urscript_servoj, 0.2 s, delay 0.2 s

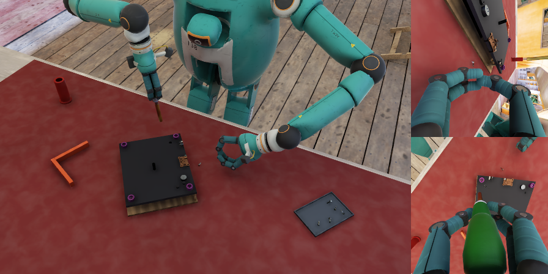R joints 92 41 -61 98 93 -95 28, 440 -29 245, -2 10 -100, 66 75 6, 17, tips 0 -17 145, 12 21 146, -12 14 146. L joints 40 73 -58 101 -41 33 -105, 429 190 63, 22 -82 -53, -16 -56 81, 0, tips 0 4 129, 12 -3 130, -12 -3 130. Torso joints 475. Base. Camera 1147 494 918, -64 -31 -70, -44 90 1
servoj([1.6049, 0.7106, -1.0678, 1.7116, 1.6244, -1.6533, 0.4819]) # right
rq_move(220) # right
set_thumb([0.000, -0.017, 0.145]) # right
set_index([0.012, 0.021, 0.146]) # right
set_middle([-0.012, 0.014, 0.146]) # right
servoj([0.6911, 1.2693, -1.0111, 1.7574, -0.7086, 0.5716, -1.8385]) # left
rq_move(255) # left
set_thumb([0.000, 0.004, 0.129]) # left
set_index([0.012, -0.003, 0.130]) # left
set_middle([-0.012, -0.003, 0.130]) # left
set_torso([0.475])
set_base([0.000, 0.000, 0.0000])

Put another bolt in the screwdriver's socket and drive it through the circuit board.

servoj([1.6914, 0.4564, -1.0926, 1.4789, 1.5960, -1.6028, 0.5138]) # right
rq_move(249) # right
set_thumb([0.000, 0.004, 0.135]) # right
set_index([0.012, -0.002, 0.136]) # right
set_middle([-0.012, 0.002, 0.142]) # right
servoj([0.5168, 1.1573, -0.8452, 1.5389, -0.2866, 0.8450, -1.7443]) # left
set_thumb([0.000, 0.001, 0.127]) # left
set_index([0.012, 0.000, 0.129]) # left
set_middle([-0.012, 0.000, 0.128]) # left
set_torso([0.476])
